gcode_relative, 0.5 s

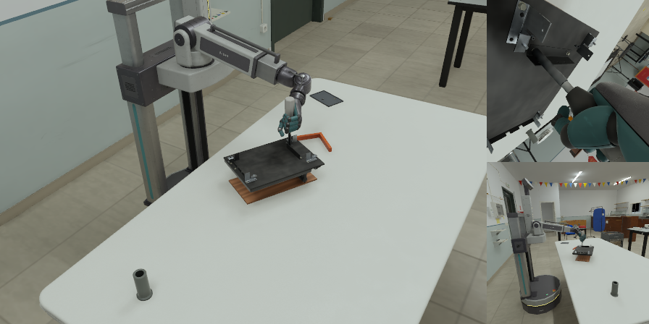R 598 -215 201, -41 -89 -19, 86 -30 -42, 0, tips 36 66 102, 19 32 73, 6 29 74, -8 26 68, -21 27 68. Base. Camera 1379 -1503 1103, -49 66 -57, 82 56 -4

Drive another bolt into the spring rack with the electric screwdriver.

G91 G1 X-0.1 Y4.7 Z24.8
